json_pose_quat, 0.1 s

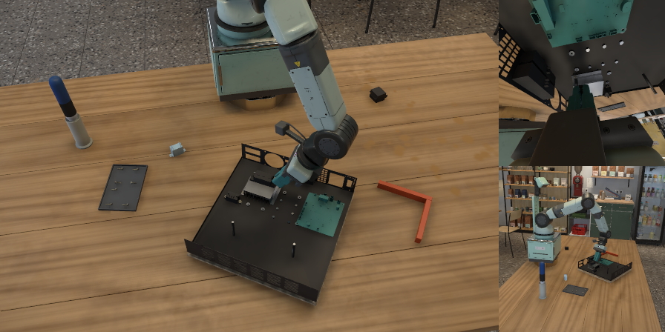R 418 -9 70, -26 -43 -87, 85 -53 1, 6. Camera 1050 -164 892, -64 8 -76, 15 99 -2
{"arm": {"position": [0.418, -0.009, 0.070], "rotation": [0.129, 0.847, 0.465, -0.224], "gripper": 0.006}}

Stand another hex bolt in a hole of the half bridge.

{"arm": {"position": [0.417, -0.009, 0.068], "gripper": 0.004}}
